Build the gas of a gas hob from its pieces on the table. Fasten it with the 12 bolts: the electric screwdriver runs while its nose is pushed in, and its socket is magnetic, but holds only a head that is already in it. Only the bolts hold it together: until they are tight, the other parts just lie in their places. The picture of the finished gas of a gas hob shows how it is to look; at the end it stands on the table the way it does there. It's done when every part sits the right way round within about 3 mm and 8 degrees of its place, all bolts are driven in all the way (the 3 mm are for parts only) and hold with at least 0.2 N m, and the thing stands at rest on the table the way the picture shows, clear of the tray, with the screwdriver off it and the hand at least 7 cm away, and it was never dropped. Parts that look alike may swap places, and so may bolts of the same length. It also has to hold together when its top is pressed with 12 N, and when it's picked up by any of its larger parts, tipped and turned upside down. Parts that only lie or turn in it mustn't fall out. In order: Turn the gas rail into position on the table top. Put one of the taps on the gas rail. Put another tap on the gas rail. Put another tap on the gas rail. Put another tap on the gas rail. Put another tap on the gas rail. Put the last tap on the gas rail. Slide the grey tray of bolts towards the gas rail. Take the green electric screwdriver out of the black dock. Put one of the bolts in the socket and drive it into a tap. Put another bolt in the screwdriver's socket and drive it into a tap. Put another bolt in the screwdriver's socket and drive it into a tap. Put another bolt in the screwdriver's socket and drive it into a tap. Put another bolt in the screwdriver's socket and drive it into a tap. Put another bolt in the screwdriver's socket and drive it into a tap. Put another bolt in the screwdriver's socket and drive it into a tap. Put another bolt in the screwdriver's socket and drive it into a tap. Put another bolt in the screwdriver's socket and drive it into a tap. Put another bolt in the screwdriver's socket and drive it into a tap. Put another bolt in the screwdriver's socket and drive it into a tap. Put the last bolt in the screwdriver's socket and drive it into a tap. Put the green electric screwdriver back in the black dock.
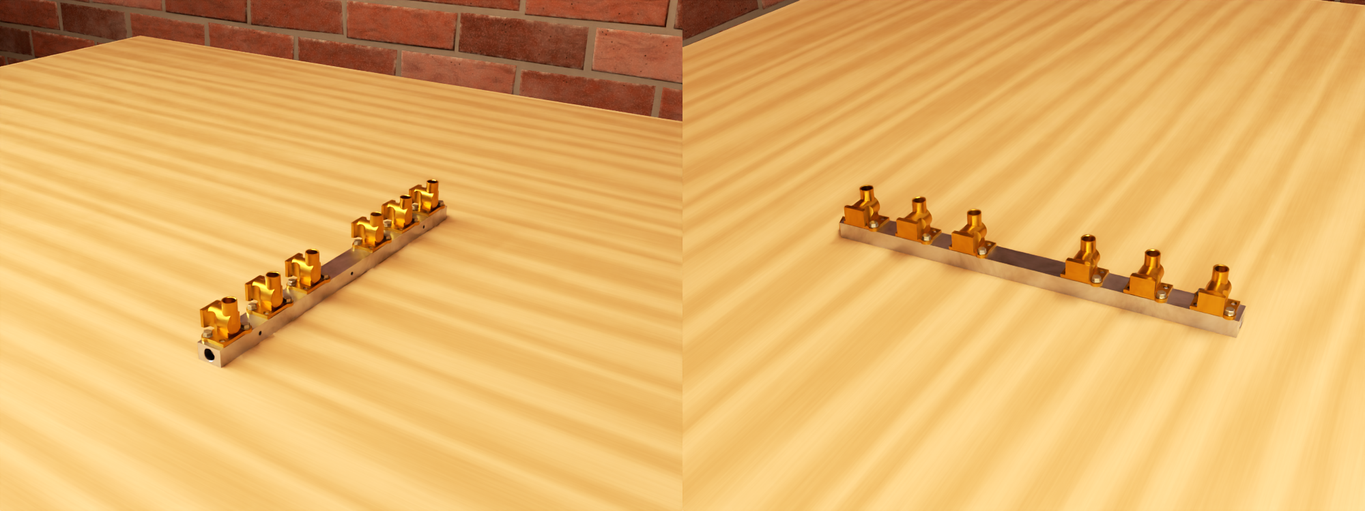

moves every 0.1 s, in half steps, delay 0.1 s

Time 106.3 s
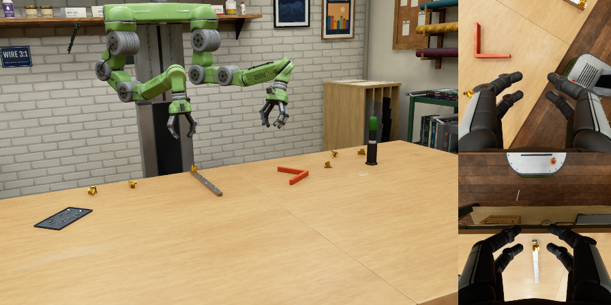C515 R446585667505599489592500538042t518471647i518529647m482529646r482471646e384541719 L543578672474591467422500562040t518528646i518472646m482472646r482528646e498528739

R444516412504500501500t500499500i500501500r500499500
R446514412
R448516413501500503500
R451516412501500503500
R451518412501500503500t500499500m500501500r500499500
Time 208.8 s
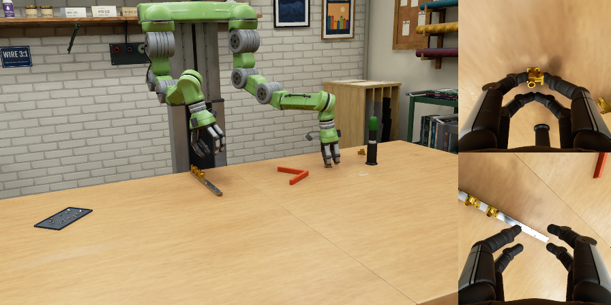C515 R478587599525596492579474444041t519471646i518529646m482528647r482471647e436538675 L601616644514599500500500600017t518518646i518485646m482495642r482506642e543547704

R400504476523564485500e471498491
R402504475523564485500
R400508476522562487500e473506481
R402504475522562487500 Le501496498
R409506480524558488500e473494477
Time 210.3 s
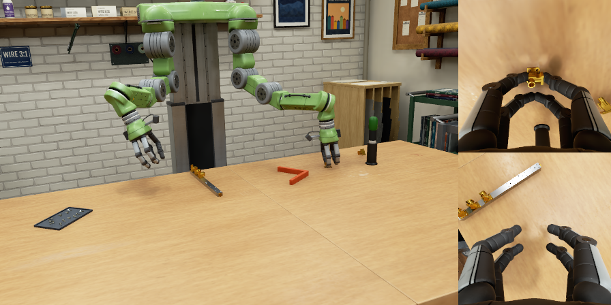C515 R432589587542591494485500401041t519471646i518529646m482528647r482471647e420536667 L601616644514599500500500600017t518518646i518485646m482495642r482506642e543548703

hold
L499484502
L497464501
L491446496500502500500
L477438493500506500500
L450452481500514500500
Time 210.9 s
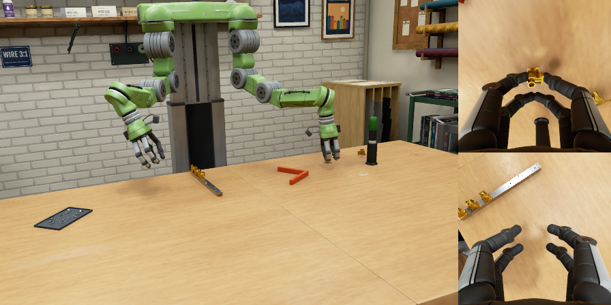C515 R432589587542591494485500401041t519471646i518529646m482528647r482471647e420536667 L600608643514599499501501600017t518518646i518485646m482495642r482506642e541545704

L420476469499522502500
L406492461501526503500
L406498461502526501500
L406500460500528500500
L407500458499528502500
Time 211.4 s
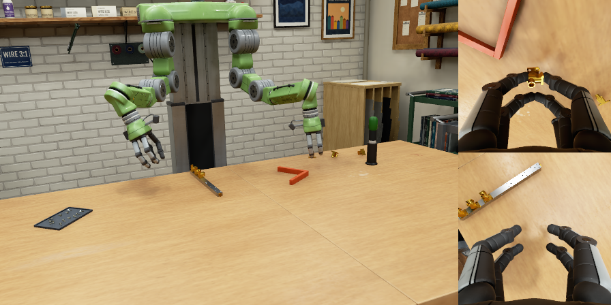C515 R432589586542591494485500401041t519471646i518529646m482528647r482471647e420536666 L578603634514599497522500598017t518518646i518485646m482495642r482506642e532545704

L403500456499528502500
L403502456499528502500
L401500455499528502500
L400496453499528502500
L398496454499528502500
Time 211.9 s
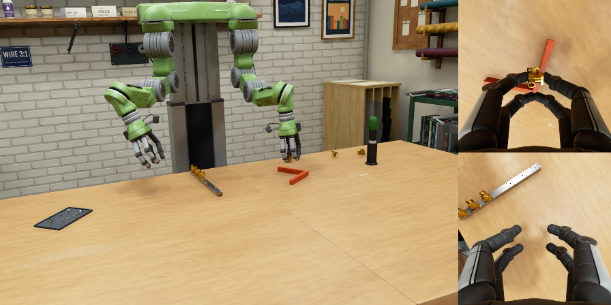C515 R432589586542591494485500401041t519471646i518529646m482528647r482471647e420536667 L556604623512599494543500590017t518518646i518485646m482495642r482506642e527545701

L397498456499526502500
L398500459499526502500
L399498461499528502500
L399498461499528502500
L401498462499528502500
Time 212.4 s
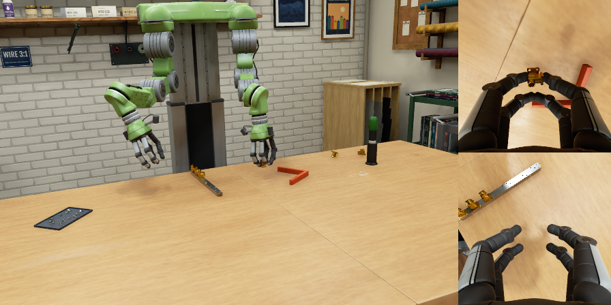C515 R432589586542591494485500401041t519471646i518529646m482528647r482471647e420536667 L526603610510599491566500575017t518518646i518485646m482495642r482506642e517542692

L403500463499528502500
L406500461499528502500
L406496460499528502500
L407494458497528501500e462484453
L408490460497526501500t500483493
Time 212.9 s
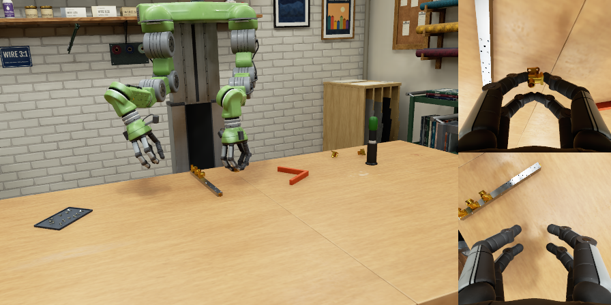C515 R432589586542591494485500401041t519471646i518529646m482528647r482471647e420536667 L502604600507599490581500558017t518518646i518485646m482495642r482506642e510538683

L411490464499524502500
L430500471499520502500
L451522481499514502500
L476532491497508501500
L493530497
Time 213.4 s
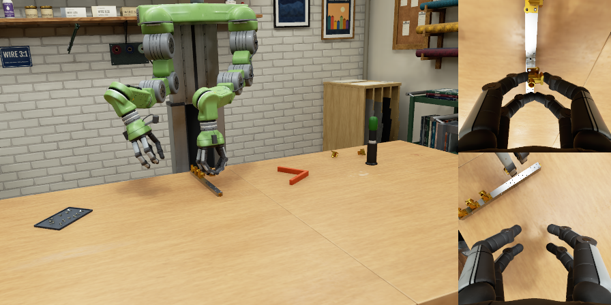C515 R432589586542591494485500401041t519471646i518529646m482528647r482471647e420537667 L481606590505599489591500540017t518518646i518485646m482495642r482506642e499533671

L503520503
L503506503499500502500
hold
hold
hold
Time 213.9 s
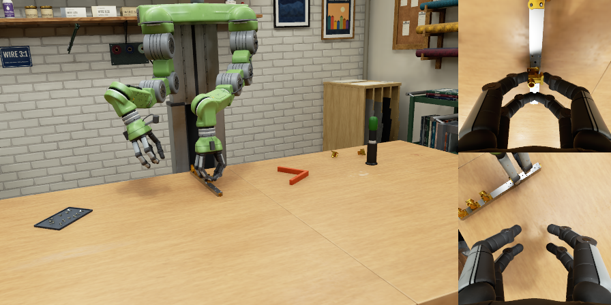C515 R432589586542591494485500401041t519471646i518529646m482528647r482471647e420537667 L481609590504599488592501540017t518518646i518485646m482495642r482506642e499534671

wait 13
L500498504
L498502512501502496500
L495508519504504491500
L493510523504504489500
L495510519504504491500i500523490
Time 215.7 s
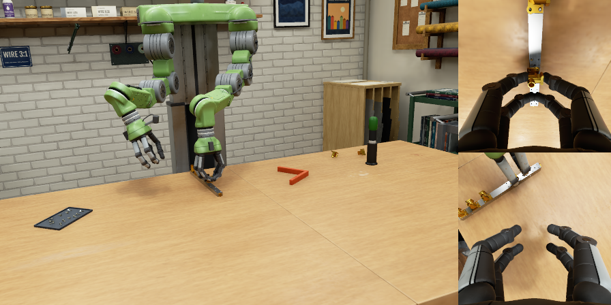C515 R432589586542591494485500401041t519471646i518529646m482528647r482471647e420537667 L480611592508599489592497538017t518518646i518485646m482495642r482506642e498534672

L498510512
L502510505
L501508503
L502508501
Lt500485494i500522490m500511495r500489495
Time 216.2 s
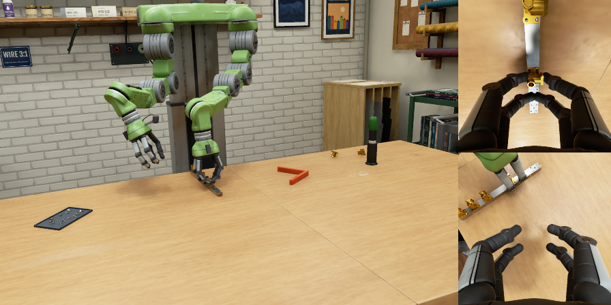C515 R432589587542591494485500401041t519471646i518529646m482528647r482471647e420537667 L479613594511599490593494537013t518515645i518487645m482496642r482505642e497534672

hold
hold
hold
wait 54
Lt500492497i500511496m500506497r500494497
Lt500501500i500501500m500501500r500499500
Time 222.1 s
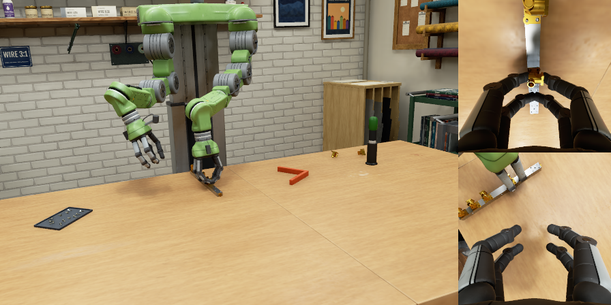C515 R432589587542591494485500401041t519471646i518529646m482528647r482471647e420537666 L479613594510599491593494537013t519516645i518487645m482496642r482505642e497534671

Li500499500m500499500r500501500
Lt500501500i500498500m500498500r500502500
Lt500501500i500497501m500498500r500502500
L503504503t500502500i500496501m500498500r500502500
Lt500509500i500487502m500486502r500514502
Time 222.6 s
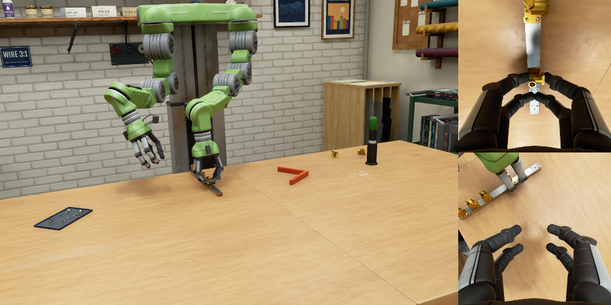C515 R432589586542591494485500401041t519471646i518529646m482528647r482471647e420537666 L479613594510599491593494537017t519520646i518487644m482493643r482508643e497534671

Lt500512500i500481502m500481503r500518503
Lt500508500i500480502m500482503r500517503
Lt500502500i500492501m500488502r500511502
Li500500501r500506501
hold
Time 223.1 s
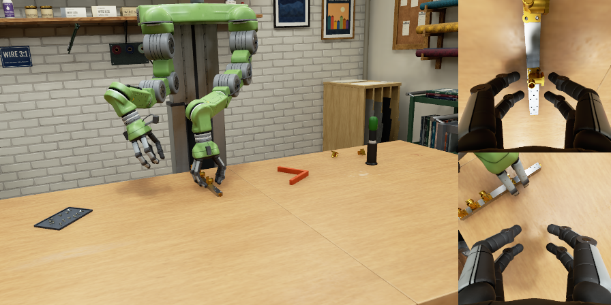C515 R432589586542591494485500401041t519471646i518529646m482528647r482471647e420537667 L479614594511599491593494537045t519529646i518468646m482473646r482526646e497535672

Li500502500
hold
hold
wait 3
R501488503 L501488503
R501474503e500474496 L501474503e499474497
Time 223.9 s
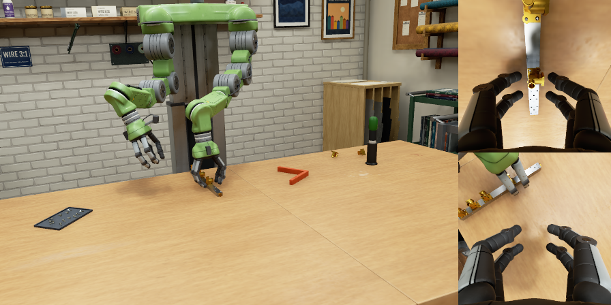C515 R432589586542591494485500401041t519471646i518529646m482528647r482471647e420537667 L479614594511599490593494537042t519529646i518471647m482472646r482528646e497535672

R501460503e499460497 L501460503e499456497
R501456503e499456497 L501456503e498452495
R500468504 L502468505
R501484503 L501482503e499482497
hold
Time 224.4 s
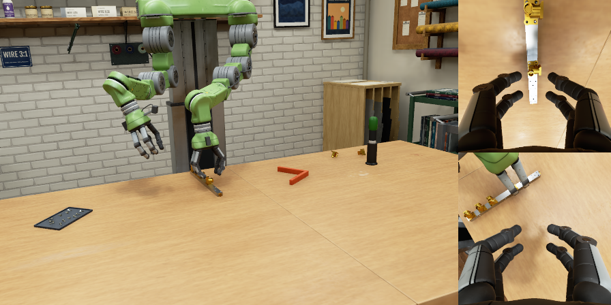C515 R432580587542591494485500401041t519471646i518529646m482528647r482471647e420528667 L479605594511599490593494537042t519529646i518471647m482472646r482528646e497527672

hold
hold
hold
hold
hold
L503494503
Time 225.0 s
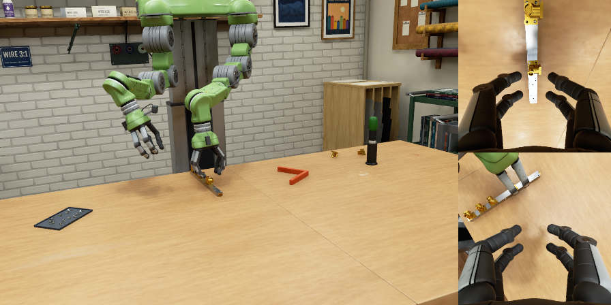C515 R432580586542591494485500401041t519471646i518529646m482528647r482471647e420528667 L479605594511599490593494537042t519529646i518471647m482472646r482528646e497526672

L509482505
L525474514
L554482532
L577494549502502501500t500501501m500499501
L591496559504502501500
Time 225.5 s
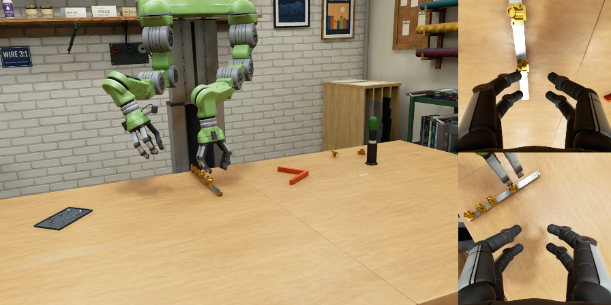C515 R432580586542591494486500401041t519471646i518529646m482528647r482471647e420528667 L487602598510599490593494537042t519529646i518471647m482472646r482528646e500528677

L595496558504502501500m500499500r500501500
L596496556504502501500
L592498555504502501500
L589498554
L591500554504500501500
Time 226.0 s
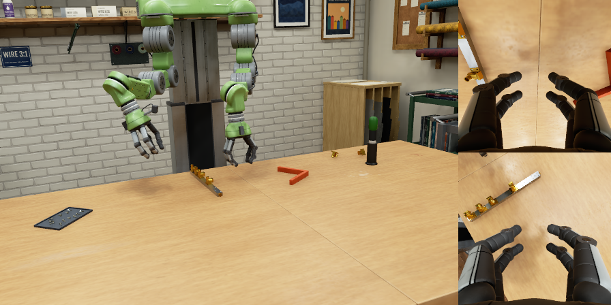C515 R432580586542591494486500401041t519471646i518529646m482528647r482471647e420528666 L513601613508599492594496535043t519530647i518471647m482471646r482529646e514536696

L592500555504502501500
L594500556504502501500
L596500556
L597502555502500501500
L595502554504502501500
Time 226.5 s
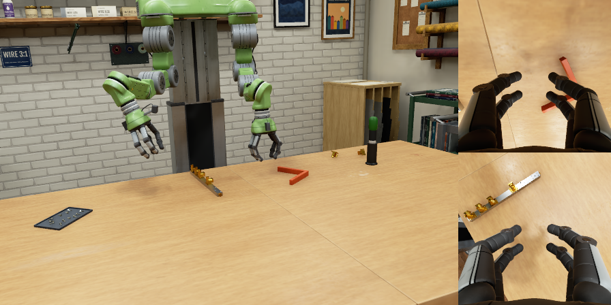C515 R432580586542591494486500401041t519471646i518529646m482528647r482471647e420528666 L537601627505600493594497533043t519530647i518471647m482471646r482529646e522539708

L595502554i500499500m500499500r500501500
L595498554502502501500
L594498556
L593498553504500501500
L593500553e522510504
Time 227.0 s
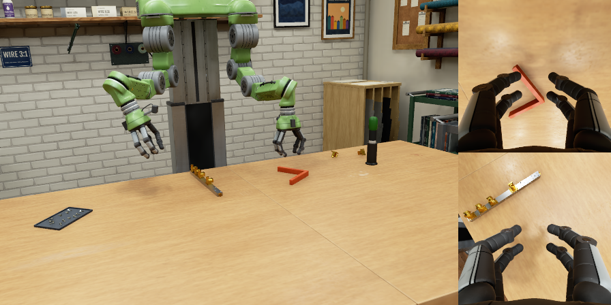C515 R432580586542591494485500401041t519471646i518529646m482528647r482471647e420528666 L562601641503600495595499532044t519530647i518470647m482470646r482530646e527540714

L596498552503502499500
L595496554503502499500t500501499r500501500
L590492556502502501500
L587496559504502501500t500501500
L589494554
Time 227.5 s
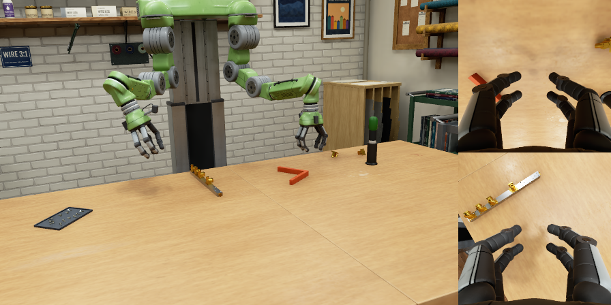C515 R432580586542591494485500401041t519471646i518529646m482528647r482471647e420529666 L584600654501600497595500530045t519531646i518470647m482470646r482530646e533541715

L590494550502500501500
L590496550502502501500
L586500548504502500500i500499500m500499500
L576502542
L562502535503500499500
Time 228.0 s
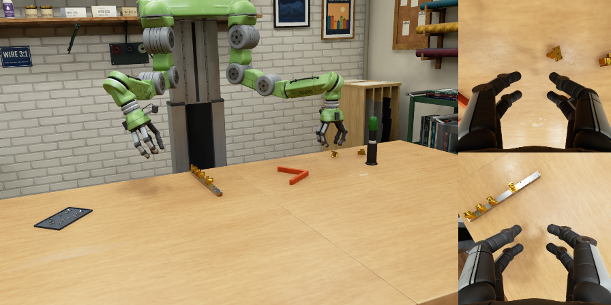C515 R432580586542591494485500401041t519471646i518529646m482528647r482471647e420529666 L607600666500600499596501529045t519531647i518470647m482470646r482531646e544540714

L542500525
L523498518
L510496508
hold
hold
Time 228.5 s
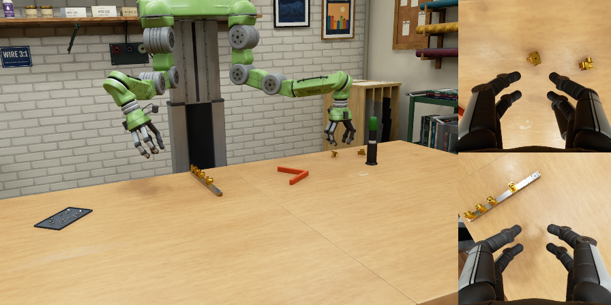C515 R432580587542591494485500401041t519471646i518529646m482528647r482471647e420529666 L616600671500600500596500529046t519531647i518469647m482469646r482531646e550539713

hold
hold
hold
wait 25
L499500504500488500500
L496502505499472497500
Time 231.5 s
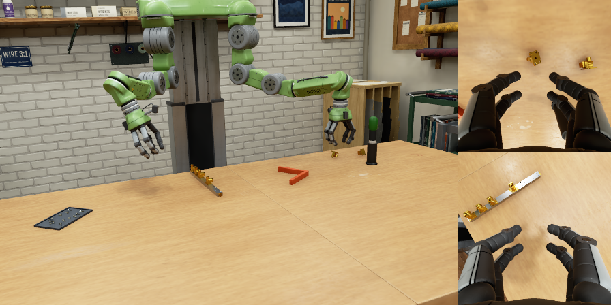C515 R432580586542591494485500401041t519471646i518529646m482528647r482471647e420529666 L616600671500600500596500530046t519531647i518469647m482469646r482531646e550539713

L493504508500450494500
L489504511502432490500
L489502511502422490500
L487504510502418490500
L487506510501414487500
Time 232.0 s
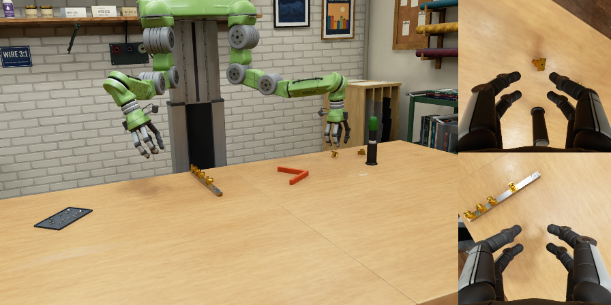C515 R432580587542591494485500401041t519471646i518529646m482528647r482471647e420529666 L614601673506600503566494575046t519531647i518469647m482469646r482531646e546539715

L489508513499414487500
L489506513497414486500
L489506511495416485500
L488504508495416485500
L489506511493418484500
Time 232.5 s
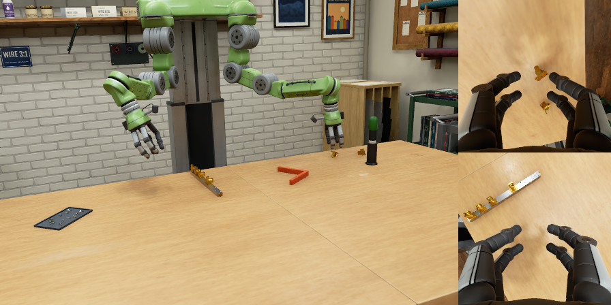C515 R432580586542591494485500401041t519471646i518529646m482528647r482471647e420529666 L612603676514599509494492599046t519531647i518469647m482469646r482531646e541539717

L490506509495428485500
L493504506496440488500
L494502504497456490500
L496502505498470493500
L497500503499486497500
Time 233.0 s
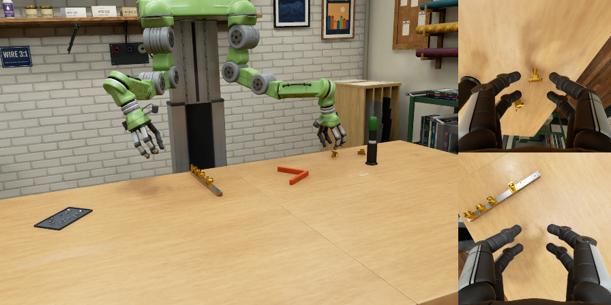C515 R432580586542591494485500401041t519471646i518529646m482528647r482471647e420529666 L610604678519597515442499581046t519531647i518469647m482469646r482531646e538538717

L499498502498496499500
L499498502
hold
hold
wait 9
L499504502t500501500i500499500r500501500
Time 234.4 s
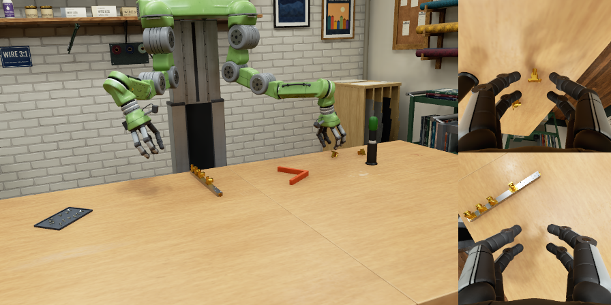C515 R432580586542591494485500401041t519471646i518529646m482528647r482471647e420529666 L610604678519597515439500579046t519531647i518469647m482469646r482531646e538538718

L499520502
L499532502m500499500
L499538502i500499500r500501500
L499536502
L497530501
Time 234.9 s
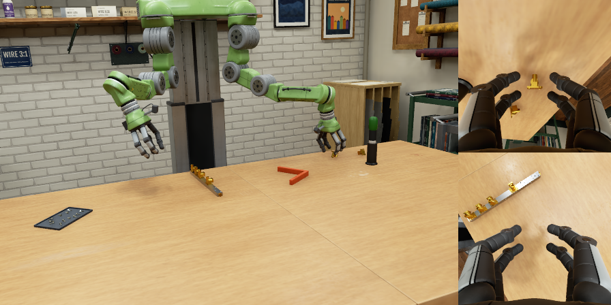C515 R432580586542591494485500401041t519471646i518529646m482528647r482471647e420529666 L610611678519597515439500579047t519532647i518468647m482468646r482532646e538540717

L497520501
hold
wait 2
Lt500498500i500502500m500501500r500499500
Lt500495500i500505500m500505500r500496500
Lt500495500i500505500
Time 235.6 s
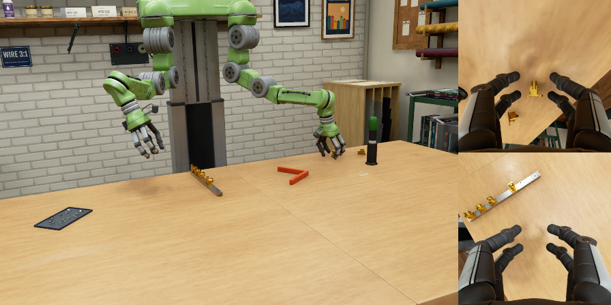C515 R432580586542591494485500401041t519471646i518529646m482528647r482471647e420529666 L609615678519597515439500579047t519531647i518468647m482468646r482532646e538542717

Lt500494500i500505500m500505500r500496500
Lt500494500i500505500m500505500r500496500
Lt500494500i500505500m500504500r500496500
Lt500494500i500505500m500505500r500496500
Lt500494500i500505500m500504500r500496500
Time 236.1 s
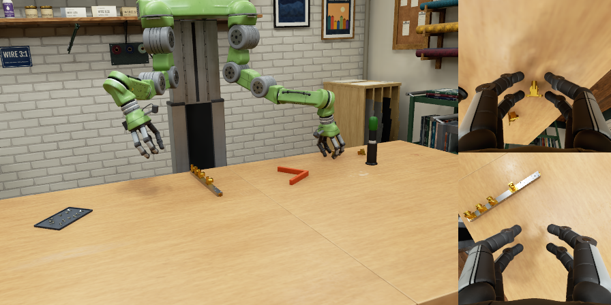C515 R432580586542591494485500401041t519471646i518529646m482528647r482471647e420529666 L609615678519597515439500579031t519522647i518476647m482476646r482526646e538542717

Lt500495500i500505500m500504500r500496500
Lt500495500i500505500m500505500r500496500
Lt500495500i500505500m500501500r500496500
Lt500495500i500505500m500499500r500501500
Lt500495500i500505500m500499500r500501500
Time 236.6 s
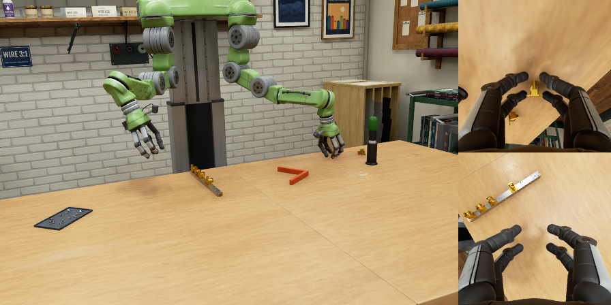C515 R432580586542591494485500401041t519471646i518529646m482528647r482471647e420529666 L609615678519597515439500579013t519513647i518484647m482479647r482522647e538542717

Lt500495500i500505500
Lt500495500i500505500
Lt500495500i500505500
Li500505500
Li500505500
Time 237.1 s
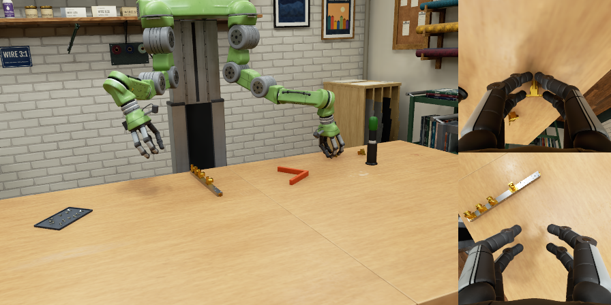C515 R432580586542591494485500401041t519471646i518529646m482528647r482471647e420529666 L609615678519597515439500579000t519506647i518490647m482478647r482523647e538542717

Lt500497499i500503499m500504499r500497500
Lt500492496i500510495m500512496r500489497
Lt500486493i500518490m500520493r500481493
Lt500483490i500525486m500525489r500475489
Lt500483491m500521491r500478491
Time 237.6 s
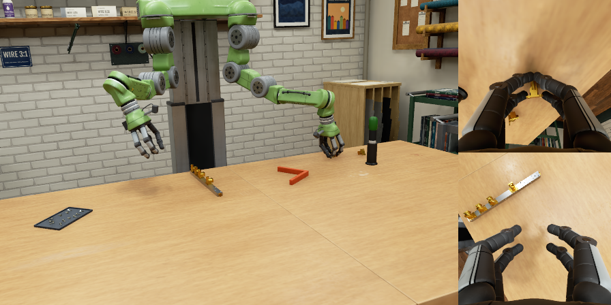C515 R432580586542591494485500401041t519471646i518529646m482528647r482471647e420529666 L609615678519597515439500579000t519504646i518493646m482483645r482518646e538542717

Lt500483491
Lm500516493
Lr500484493
hold
hold
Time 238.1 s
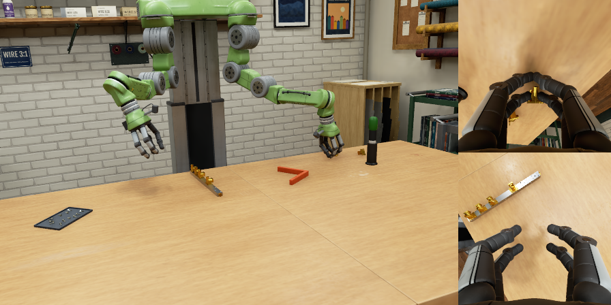C515 R432580586542591494485500401041t519471646i518529646m482528647r482471647e420529666 L609615678519597515439500579000t519503646i518493646m482488644r482512644e538542717

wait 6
L501488503
L501472503
L501456503495500507500
L501448503486502520500
L499456504472502539500
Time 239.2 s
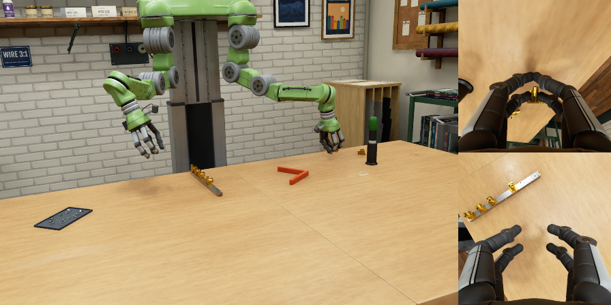C515 R432580586542591494485500401041t519471646i518529646m482528647r482471647e420529666 L609608678516598512439500579000t519503646i518493646m482488644r482512644e538540718

L497476503459502557500
L497492503451502565500
L499498502452500563500e592482506
L501504503460500553500e583500506
Re501498498 L499514504470502538500
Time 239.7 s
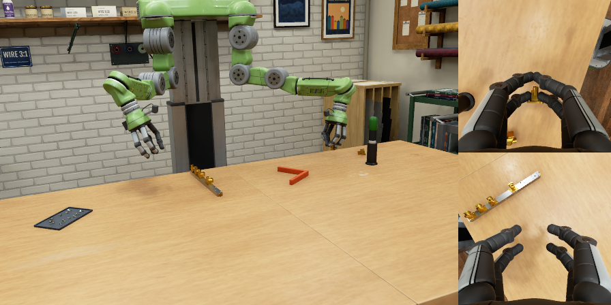C515 R432580587542591494485500401041t519471646i518529646m482528647r482471647e420529666 L607605677468592476440500580000t519503646i518493646m482488644r482512644e554533719

L497522503482502523500e542516503
Re501492498 L497528503491500512500
L495532502
L497524501
L497520503
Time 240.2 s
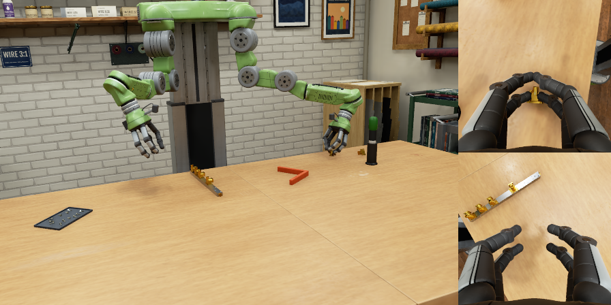C515 R432580587542591494485500401041t519471646i518529646m482528647r482471647e420528666 L606612677454582467441500581000t519503646i518493646m482489644r482512644e564537720

L499508502
Lt500488493i500520489m500513494r500488495
Lt500504498i500503496m500500499r500501500
Lt500523501i500482500m500484502r500516503
Lt500524501i500474501m500479503r500522504
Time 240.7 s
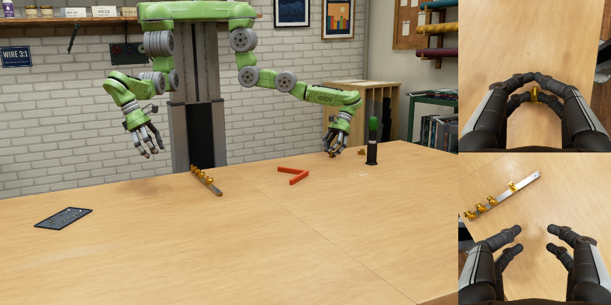C515 R432580586542591494485500401041t519471646i518529646m482528647r482471647e420528666 L607612677455583466441500581000t519506645i518493645m482486644r482512643e565537720

Lt500524501i500475502m500479502r500522503
Lm500489501r500511501
Lm500497500r500503500
hold
hold
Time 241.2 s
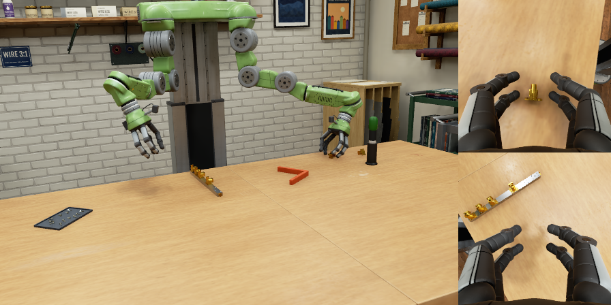C515 R432580587542591494485500401041t519471646i518529646m482528647r482471647e420528666 L606613677454582467441500581051t519533646i518467647m482466647r482534647e564537720

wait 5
L497490501
L498472499e491500501
L496454499505500493500
L494442500513500484500
L490454498525500469500t500498500i500503500m500504500r500496500
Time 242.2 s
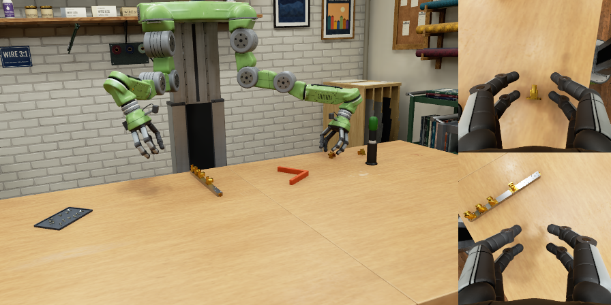C515 R433580587542591494485500401041t519471646i518529646m482528647r482471647e420529666 L606607677458585469441500581051t519533646i518467647m482466647r482534647e559536720

L487486495537500450500t500492499i500512498m500512498r500488498
L486508492544502442500t500487497i500519495m500519495r500481495e410540493
Re501498498 L490512494540502447500t500501500i500499500m500498500r500502500
L494508493531500458500t500505501m500492502r500508502
L497506497520500469500
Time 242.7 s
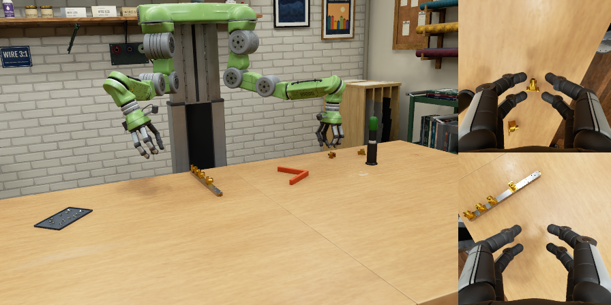C515 R432580587542591494485500401041t519471646i518529646m482528647r482471647e420529666 L605605677495600497441500581029t519524645i518480644m482480644r482520644e542542719

L497506501514500482500
L497502501
hold
hold
hold
